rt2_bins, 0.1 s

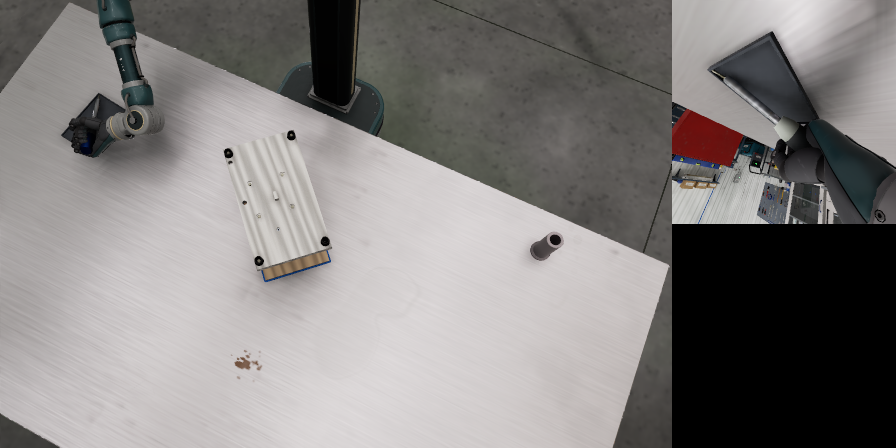R 601 -392 78, 35 -90 25, 33 -13 -94, 0, tips 35 65 102, 20 39 66, 5 37 66, -9 34 62, -22 33 58. Base. Camera 885 477 1310, -28 -13 -95, -44 90 1

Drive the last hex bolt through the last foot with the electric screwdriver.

0 128 128 129 128 128 128 255 128 128 128 128 128 128 128 128 128 129 128 128 128 128 128 128 128 128
